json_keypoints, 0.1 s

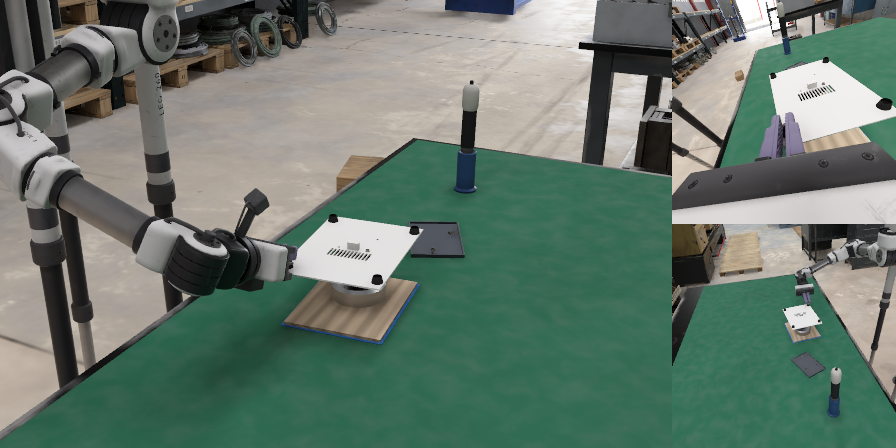R 605 -153 123, 0 94 -33, 100 0 0, 6. Base. Camera 1208 -1126 670, -43 81 -40, 88 47 -1
{"arm": {"points": [605.4, -265.8, 162.7, 592.4, -152.6, 123.0, 618.4, -152.5, 123.1]}, "base": [0.0, 0.0, 0.000]}

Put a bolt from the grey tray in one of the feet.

{"arm": {"points": [606.3, -272.2, 147.9, 594.1, -155.0, 122.4, 618.1, -154.9, 122.3]}, "base": [-0.1, 0.1, 0.000]}
